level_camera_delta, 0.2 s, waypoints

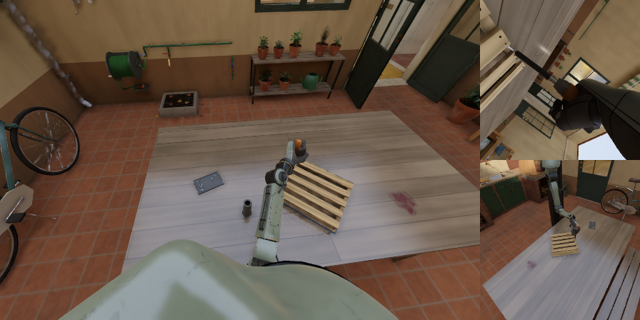R 334 622 581, 97 1 26, -26 5 97, 0, tips 44 76 123, 27 49 77, 7 48 77, -13 45 70. Base. Head 50 50. Camera 845, 0 77 64, 100 0 0

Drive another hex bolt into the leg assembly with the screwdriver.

R500499500500500501500t499502499i501507493m500508495r499501499 B500500500 E499500
